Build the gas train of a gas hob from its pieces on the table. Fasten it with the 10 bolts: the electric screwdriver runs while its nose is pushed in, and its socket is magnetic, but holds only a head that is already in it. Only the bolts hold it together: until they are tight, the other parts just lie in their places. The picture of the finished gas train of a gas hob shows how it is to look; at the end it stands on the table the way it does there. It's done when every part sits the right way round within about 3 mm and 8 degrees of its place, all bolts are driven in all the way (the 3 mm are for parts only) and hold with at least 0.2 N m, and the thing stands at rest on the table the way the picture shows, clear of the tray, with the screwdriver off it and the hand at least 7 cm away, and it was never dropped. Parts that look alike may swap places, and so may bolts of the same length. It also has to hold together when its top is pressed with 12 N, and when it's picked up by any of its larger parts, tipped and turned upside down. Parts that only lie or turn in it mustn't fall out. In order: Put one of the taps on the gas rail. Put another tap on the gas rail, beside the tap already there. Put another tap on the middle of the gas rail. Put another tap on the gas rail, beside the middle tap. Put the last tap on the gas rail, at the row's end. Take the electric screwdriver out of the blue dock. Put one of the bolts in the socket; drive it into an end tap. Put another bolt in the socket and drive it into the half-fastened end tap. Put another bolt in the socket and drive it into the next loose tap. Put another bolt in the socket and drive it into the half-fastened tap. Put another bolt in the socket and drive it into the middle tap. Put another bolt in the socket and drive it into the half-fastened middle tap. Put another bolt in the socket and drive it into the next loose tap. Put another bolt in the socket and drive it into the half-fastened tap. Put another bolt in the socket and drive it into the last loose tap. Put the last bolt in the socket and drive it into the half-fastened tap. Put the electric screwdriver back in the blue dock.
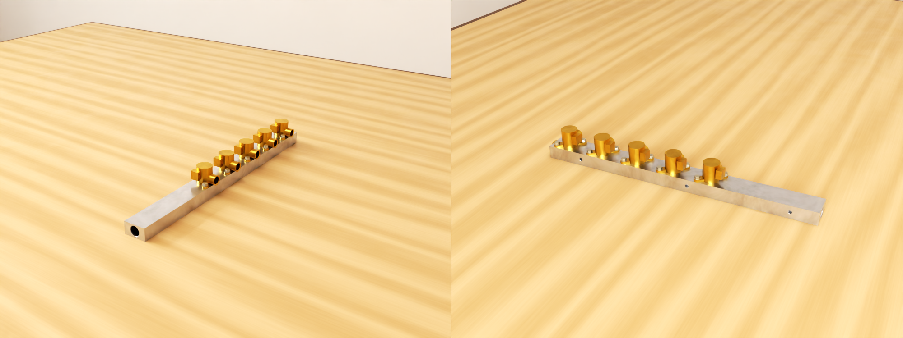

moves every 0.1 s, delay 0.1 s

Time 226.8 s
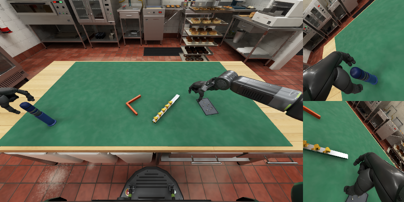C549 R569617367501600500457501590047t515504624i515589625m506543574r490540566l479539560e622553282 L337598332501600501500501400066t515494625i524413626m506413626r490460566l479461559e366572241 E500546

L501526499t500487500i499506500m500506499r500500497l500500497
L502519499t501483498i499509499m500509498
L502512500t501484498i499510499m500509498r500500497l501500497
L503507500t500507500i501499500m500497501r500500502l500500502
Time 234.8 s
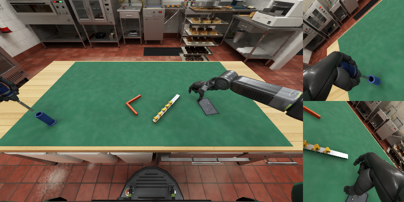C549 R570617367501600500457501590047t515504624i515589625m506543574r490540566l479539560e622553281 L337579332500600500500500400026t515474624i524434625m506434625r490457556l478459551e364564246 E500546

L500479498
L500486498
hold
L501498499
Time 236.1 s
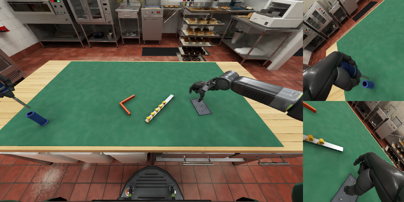C549 R579622367501600500458501591047t515504624i515589625m506543574r490540566l479539560e631558280 L346578334500600501499501400026t515474624i524434625m506434625r490457556l478459551e372566248 E500546

B501461500
B500478500
hold
hold
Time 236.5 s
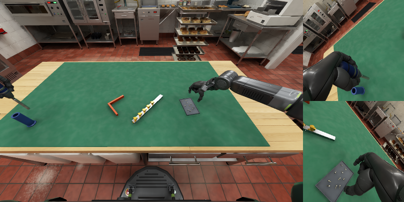C550 R568617361500600500457501590047t515504624i515589625m506543574r490540566l479539560e620553275 L336573325499600500501500400026t515474624i524434625m506434625r490457556l478459551e362561239 E500546

hold
hold
hold
hold
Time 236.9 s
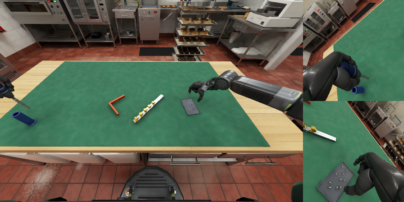C550 R569618360501600500457501590047t515504624i515589625m506543574r490540566l479539560e623555274 L337576324500600501501501400026t515474624i524434625m506434625r490457556l478459551e365563239 E500546

hold
hold
hold
hold
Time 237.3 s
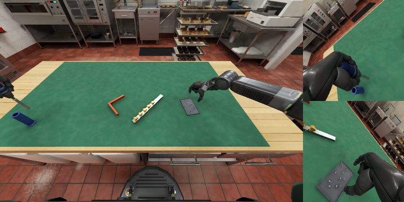C550 R568618360501600500457501590047t515504624i515589625m506543574r490540566l479539560e621555274 L336575324500600501501501400026t515474624i524434625m506434625r490457556l478459551e363563239 E500546

hold
hold
hold
hold
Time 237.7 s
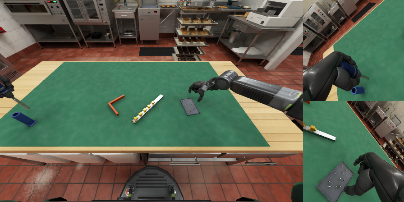C550 R569618360501600500457501590047t515504624i515589625m506543574r490540566l479539560e622555274 L336575324500600501500501400026t515474624i524434625m506434625r490457556l478459551e363563239 E500546

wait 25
Lt503467487
hold
hold
hold
hold
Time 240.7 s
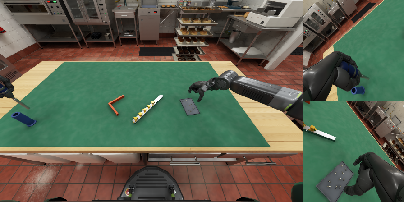C550 R569618360501600500457501590047t515504624i515589625m506543574r490540566l479539560e622555274 L336575324500600501501501400025t515474624i524434625m506434625r490457556l478459551e363563239 E500546

Li497517495
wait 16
Li498517494
hold
hold
hold
hold
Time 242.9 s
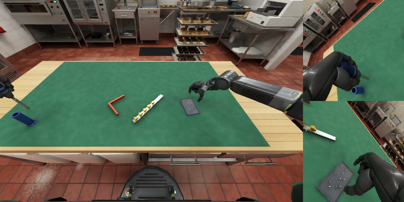C550 R569618360501600500457501590047t515504624i515589625m506543574r490540566l479539560e622555274 L336575324500600501501501400025t515474624i523434625m506434625r490457556l478459551e363563239 E500546

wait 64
Lt504468487
hold
hold
hold
hold
hold
hold
hold
hold
hold
hold
hold
hold
hold
hold
hold
hold
hold
Lm499517492
hold
hold
Lt504468488
hold
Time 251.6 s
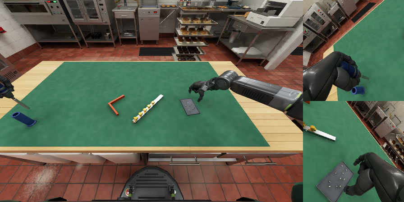C550 R569618360501600500457501590047t515504624i515589625m506543574r490540566l479539560e622555274 L336575324500600501501501400025t515474624i523434625m505434625r490457556l478459551e363563239 E500546

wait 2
Lt503468488
Rt500497500i500504500
Rt500492500i500510500
Rt500487500i500514499
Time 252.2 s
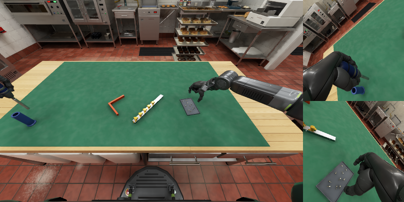C550 R569618360501600500457501590053t515501624i515594625m506543574r490540566l479539560e622555274 L336575324500600501501501400025t515474624i523434625m505434625r490457556l478459551e363563239 E500546

Rt500487499i500512498
hold
Lt502468488
hold
